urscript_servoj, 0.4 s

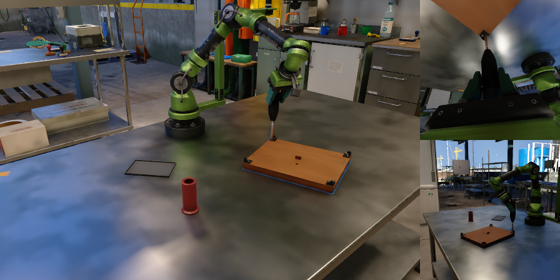R joints -45 36 -46 86 -99 -126 59, 340 158 187, -51 19 -84, -34 -94 -1, 38. Camera 1079 -730 534, -71 57 -40, 63 78 -2
servoj([-0.7892, 0.6321, -0.7992, 1.4993, -1.7297, -2.2078, 1.0278])
rq_move(152)

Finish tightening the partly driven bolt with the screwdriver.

servoj([-0.7726, 0.6026, -0.7866, 1.4859, -1.7073, -2.2443, 1.1073])
rq_move(179)
